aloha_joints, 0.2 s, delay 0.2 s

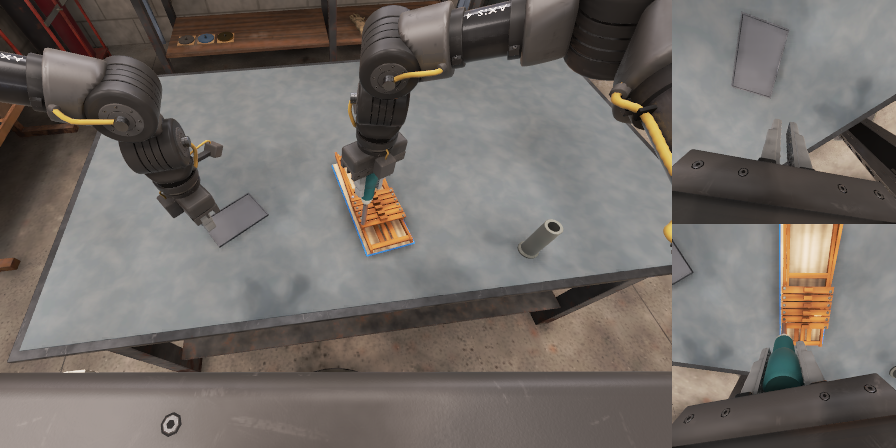R joints 101 7 -114 92 -66 9 -35, 526 -68 186, 2 1 -100, 50 -87 0, 34. L joints 103 35 -124 116 -62 -2 -58, 460 262 153, 0 0 -100, -70 -71 0, 9. Torso joints 771. Base. Head 0 58. Camera 118 0 692, 53 0 -85, 0 -100 0
[1.790, 0.614, -2.162, 2.020, -1.074, -0.030, -1.008, 0.09, 1.758, 0.121, -1.990, 1.606, -1.160, 0.159, -0.613, 0.31, 0.771, 0.000, 0.000, 0.000, -0.002, 1.012]

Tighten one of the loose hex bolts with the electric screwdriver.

[1.790, 0.614, -2.162, 2.018, -1.074, -0.028, -1.009, 0.09, 1.750, 0.118, -1.994, 1.595, -1.156, 0.162, -0.621, 0.00, 0.771, 0.000, 0.000, 0.000, -0.002, 1.013]
